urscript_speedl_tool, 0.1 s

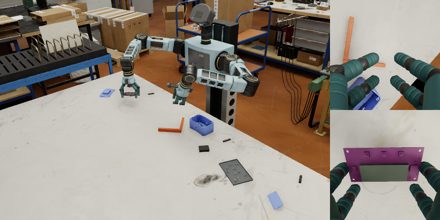R -281 854 1668, -1 100 -9, 98 0 -18, 92, tips 19 -55 131, 19 53 131, -19 46 133, -19 -46 133. L 23 752 1369, -30 87 40, 2 -41 91, 19, tips 19 20 130, 19 -16 129, -19 -16 129, -19 16 129. Base. Camera 929, -3 51 86, 100 6 0

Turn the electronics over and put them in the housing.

speedl(in_tool([-0.011, 0.007, -0.193, 0.00, 0.00, 0.00]), a=5) # right
rq_move(80) # right
set_thumb([0.000, 0.000, 0.000]) # right
set_index([0.000, 0.000, 0.000]) # right
set_middle([0.000, 0.000, 0.000]) # right
set_ring([0.000, 0.000, 0.000]) # right
speedl(in_tool([0.008, 0.041, 0.034, -0.53, 0.26, -1.15]), a=5) # left
rq_move(185) # left
set_thumb([0.000, 0.000, 0.000]) # left
set_index([0.000, 0.000, 0.000]) # left
set_middle([0.000, 0.000, 0.000]) # left
set_ring([0.000, 0.000, 0.000]) # left
set_base([0.000, 0.000, 0.00])
